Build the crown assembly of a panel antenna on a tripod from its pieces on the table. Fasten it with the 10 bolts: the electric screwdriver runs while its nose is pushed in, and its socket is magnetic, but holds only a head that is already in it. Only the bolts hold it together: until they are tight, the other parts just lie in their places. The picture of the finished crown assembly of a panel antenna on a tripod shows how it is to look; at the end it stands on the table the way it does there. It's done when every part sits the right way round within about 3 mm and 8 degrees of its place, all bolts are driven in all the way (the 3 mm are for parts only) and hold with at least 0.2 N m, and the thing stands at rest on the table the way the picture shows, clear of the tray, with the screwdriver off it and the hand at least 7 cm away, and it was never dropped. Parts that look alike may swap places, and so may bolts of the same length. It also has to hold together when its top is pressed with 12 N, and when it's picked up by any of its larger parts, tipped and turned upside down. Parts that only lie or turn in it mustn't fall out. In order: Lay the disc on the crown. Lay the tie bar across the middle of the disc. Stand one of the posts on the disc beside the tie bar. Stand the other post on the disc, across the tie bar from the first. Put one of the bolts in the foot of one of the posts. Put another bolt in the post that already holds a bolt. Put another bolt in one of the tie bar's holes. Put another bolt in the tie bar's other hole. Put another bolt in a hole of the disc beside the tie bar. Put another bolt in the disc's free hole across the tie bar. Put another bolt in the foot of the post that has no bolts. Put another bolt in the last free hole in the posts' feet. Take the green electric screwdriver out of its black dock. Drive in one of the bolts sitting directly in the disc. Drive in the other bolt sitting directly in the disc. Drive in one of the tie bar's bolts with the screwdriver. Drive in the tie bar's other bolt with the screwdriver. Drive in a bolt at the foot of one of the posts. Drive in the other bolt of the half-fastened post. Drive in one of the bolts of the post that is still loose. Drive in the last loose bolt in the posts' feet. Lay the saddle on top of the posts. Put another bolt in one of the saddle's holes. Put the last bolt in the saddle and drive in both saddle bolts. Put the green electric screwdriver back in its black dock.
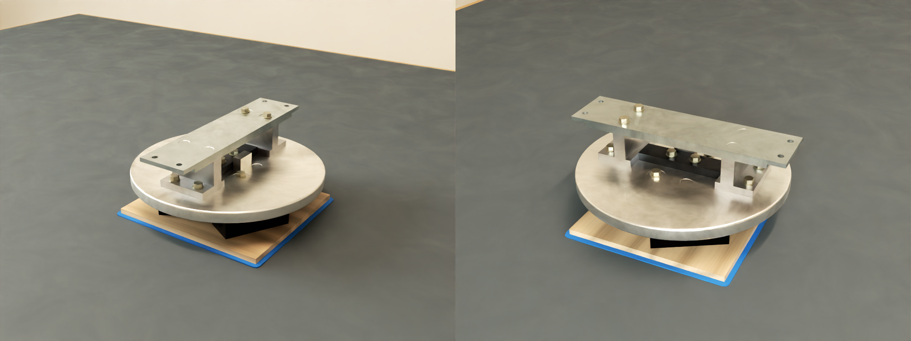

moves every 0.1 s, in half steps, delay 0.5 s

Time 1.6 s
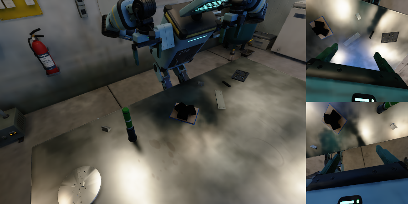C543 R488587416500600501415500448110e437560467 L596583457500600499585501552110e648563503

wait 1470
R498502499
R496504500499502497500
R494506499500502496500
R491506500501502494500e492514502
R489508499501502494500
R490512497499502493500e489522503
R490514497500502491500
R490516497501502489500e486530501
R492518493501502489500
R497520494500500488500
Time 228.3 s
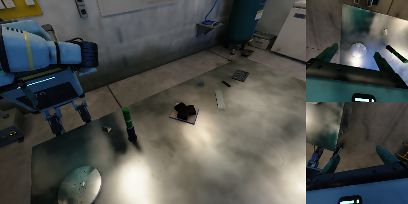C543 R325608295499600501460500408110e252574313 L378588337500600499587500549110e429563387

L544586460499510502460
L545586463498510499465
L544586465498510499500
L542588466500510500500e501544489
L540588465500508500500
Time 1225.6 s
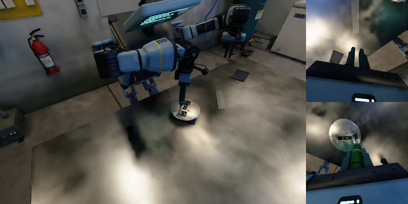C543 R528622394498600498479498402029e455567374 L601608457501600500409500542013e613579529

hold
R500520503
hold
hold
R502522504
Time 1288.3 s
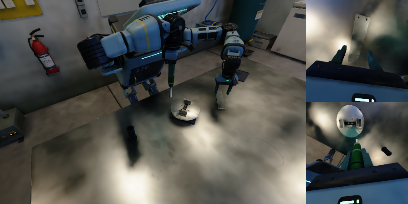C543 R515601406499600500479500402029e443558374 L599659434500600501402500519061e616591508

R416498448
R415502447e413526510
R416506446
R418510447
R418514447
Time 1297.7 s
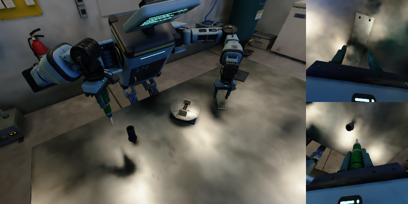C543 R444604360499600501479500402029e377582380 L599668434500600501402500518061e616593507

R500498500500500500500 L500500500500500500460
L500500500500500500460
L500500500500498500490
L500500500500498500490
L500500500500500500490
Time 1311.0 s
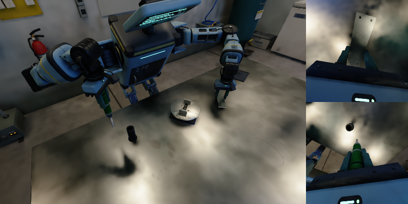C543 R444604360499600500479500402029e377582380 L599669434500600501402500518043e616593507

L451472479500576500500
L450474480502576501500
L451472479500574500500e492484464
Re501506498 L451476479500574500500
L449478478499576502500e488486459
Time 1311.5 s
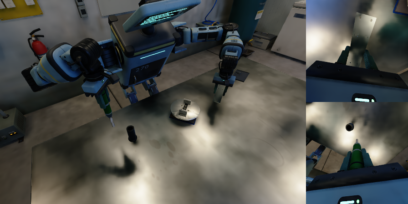C543 R444604360499600500479500402029e377582380 L592656431500600501415500553043e616588503

L448482479502576501500
L449480478499576502500
L451488482500574500500
L451484479500576500500e482490460
L451486479500576500500
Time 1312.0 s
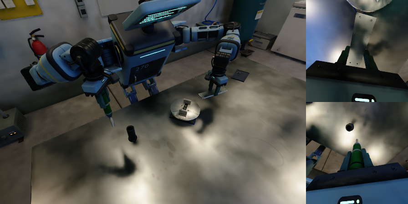C543 R444604360499600500479500402029e377582380 L580649426501600500465500594043e614585493

R499496502 L451486479500574500500
Re498490503 L452486477499574502500
L454494478499576502500
L454494478500576500500e477496461
Re500500500 L453496480500576500500
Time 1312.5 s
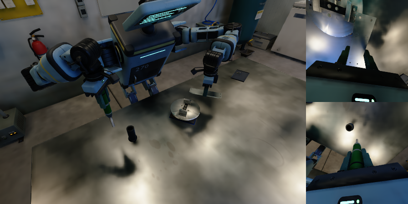C543 R444604360499600500479500402029e377582380 L565645420501600500543500591043e610582482

L453496480500574500500
L454498478497572500500
L457510484500570500500
L462508484500562500500
L469518487500546500500
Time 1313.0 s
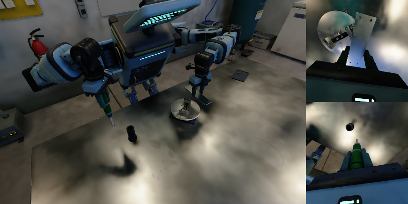C543 R444604360499600500479500402029e377583380 L552642414500600499592500540043e604582470

L480526490498532499500
L491530496499518502500
L497526498499506502500
L499518502
L499510502
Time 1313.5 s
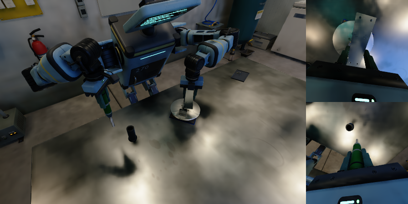C543 R444604360499600500479500402029e377582380 L540643408499600499597500474043e597583460

L500504500
hold
hold
hold
hold
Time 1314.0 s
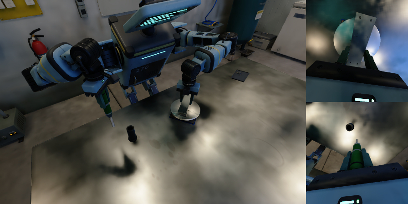C543 R444604360499600500479500402029e377582380 L537650407499600499591501460043e595587457

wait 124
L500502500
L500508500
L500510500
L500508500
L500506500
L500506500
L500506500
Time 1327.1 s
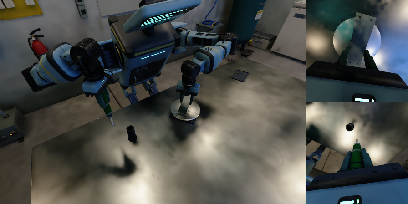C543 R444604360499600500479500402029e377582380 L537651407499600499592500460043e595588457

L501504498
L501504498501500498500
L501506498
L501506498500500500500
hold
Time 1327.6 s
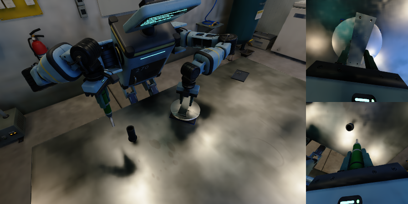C543 R444604360499600500479500402029e377582380 L537653407499600499592501460043e595589457

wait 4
L500506500500500500514
L500502500500500500509
hold
hold
hold
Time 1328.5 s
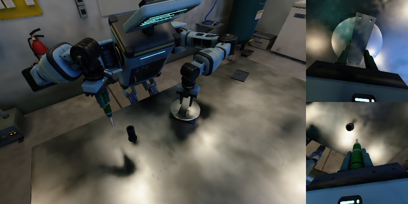C543 R444604360499600500479500402029e377582380 L537654407499600500591500460043e595589457

hold
hold
hold
hold
hold
hold
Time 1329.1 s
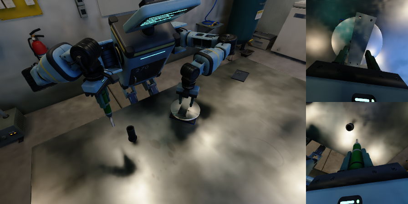C543 R444604360499600500479500402029e377582380 L537654407499600500591500460052e595590457

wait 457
L500494500
L500488500
L500478503500496500500
L505470506502490501500
L515468513503478500500
L525470521506462499500e515476523
Re500500500 L533478529507446500500
L539490534507434500500e527488537
L545500540511426498500
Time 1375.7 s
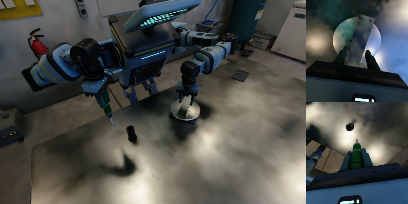C543 R444604360499600500479500402029e377582380 L537650407499600500592500462052e595588457

L545492536510422497500
L548500540511422496500
L549496538511424496500e524490545
Re501504498 L548496540512424494500
L546498542512424491500e520490547
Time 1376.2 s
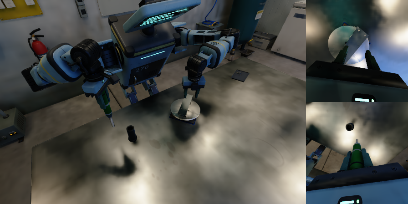C543 R444605360499600500479500402029e377582380 L544645414499600504600501500052e600584464

R500500500 L546498542513424489500
L546492539513424489500
L545496540513424489500
L545498540512424487500e514490545
L545498540513426485500
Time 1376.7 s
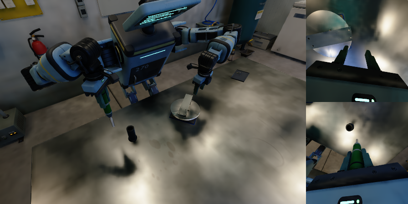C543 R444604360499600500479500402029e376581380 L557644424496599512574494567052e607582476

L546498539513426485461
L546502539516424485500
L546500539516426482500e506494542
L546502542514428481500
L545502540515428479500
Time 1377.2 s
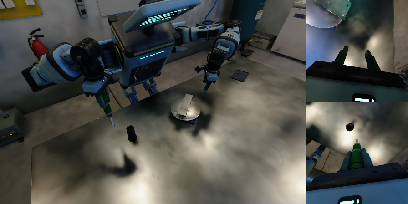C543 R444604360499600500479500402029e377582380 L571642436494598521502479598052e612580489

L547502537517426477500
L549504538517428477500e502498534
L549504538515428476500
L547504537516428475500
L545504536517430473500
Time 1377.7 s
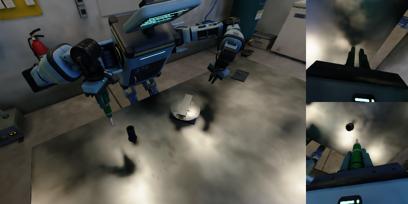C543 R444604360499600500479500402029e377583380 L583643447491595530435472571013e614580501

L546502539519432471500
L546502539519430471500e500498527
L546504542519430471500
L545504540518432469500
L545506540519434467500
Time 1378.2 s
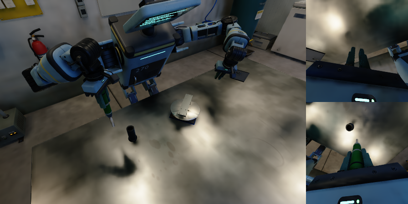C543 R444604360499600500479500402029e377583380 L595644456489592537403482515013e615581511

L546506539519432467500
L545508536519434467500e499502514
L547510537522434464500
L547512537522436464500e501516513
L546512539520436463500
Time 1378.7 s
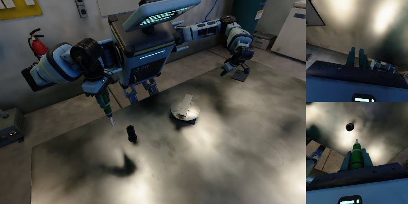C543 R444604360499600500479500402029e377582380 L608645467486588545414511450013e615582519

L546510542521436461500
L546510542522436459500
L548514540522438459500
L549516538522438459500
L548514540522440457500
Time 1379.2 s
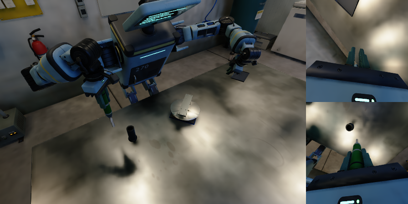C543 R444605360499600500479500402029e377582380 L622648478483584552475548416013e615584523

L545512540523442455500e500500497
L545510543523440455500
L546510542523442455500
L548512540524444453500
L547512537524444451500
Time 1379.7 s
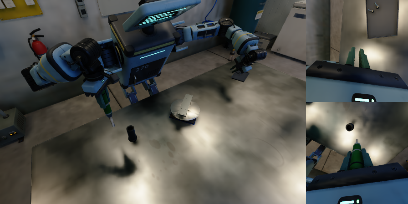C543 R444604360499600500479500402029e377582380 L635651490481579558544560433013e615587525

L544510538524444451500
L541514535523450455500
L537520530518458461500
L529524524514470471500
L518528516510480480500
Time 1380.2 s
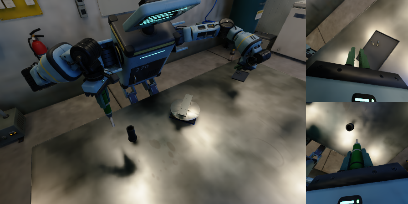C543 R444604360499600500479500402029e377582380 L648654501480574565591539484013e615589524

L510526507506490489500
L503520502
L500512500
hold
hold
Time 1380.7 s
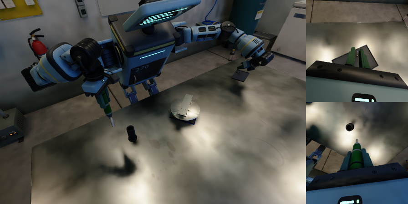C543 R444604360499600500479500402029e377582380 L657659509478569569597505525013e616592519

hold
hold
hold
hold
hold
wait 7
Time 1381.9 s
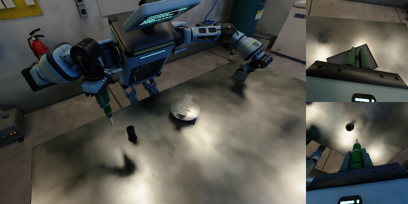C543 R444604360499600500479500402029e377582380 L658663510478569569596500530013e616594517

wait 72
L499506502
L499514502
L499520502
L500524500
L500520500
L500514500
L500508500
Le500506507
Re500502500
L500500500500500500487
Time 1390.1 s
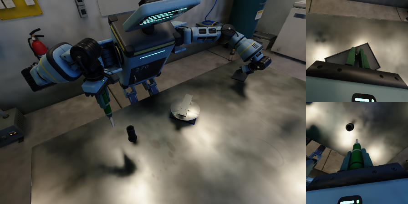C543 R444604360499600500479500402029e377582380 L658667510478569569595500530013e616596515

hold
hold
hold
hold
hold
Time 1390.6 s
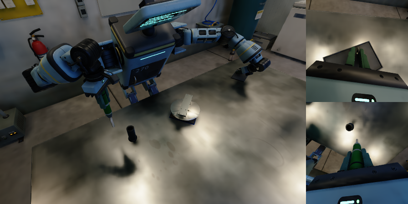C543 R444605360499600500479500402029e377583380 L658669510478569569596500530013e617597515

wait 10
L502500501
L502494501
L498482499
L492470491498502503500
L482462484497506508500
L467458471494510515500
L452458457489514522500
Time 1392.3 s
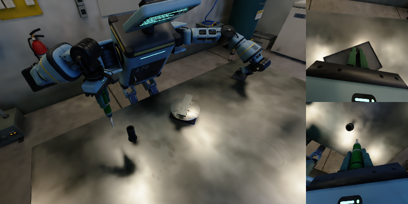C543 R444604360499600500479500402029e377582380 L658669510478569570596500530008e616597515

L440464443485520527500
L431470435483522530500
L428474429482524531500
L427476427481524533500
L425476427479524532500
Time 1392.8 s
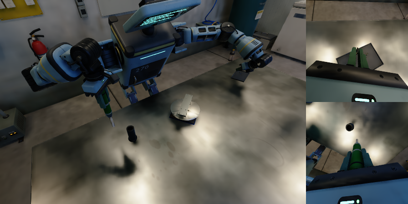C543 R444604360499600500479500402029e377582380 L653659505477570568597509524008e616593519

L422476430479526532500
L421478432479526532500e499488477
L421480432477526531500
L423482429476526529500
L423486429477526528500
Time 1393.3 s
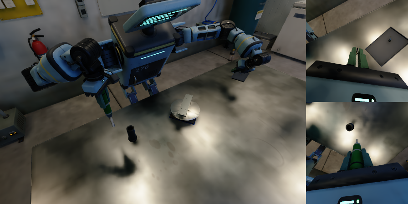C543 R444604360499600500479500402029e377582380 L634651486472574561593537498008e616590519

L425488427477528528500
L423488426477528528500e497492450
Re501504498 L421490425475528527500
L424490424474528525500e494496448
L426490428474528525500
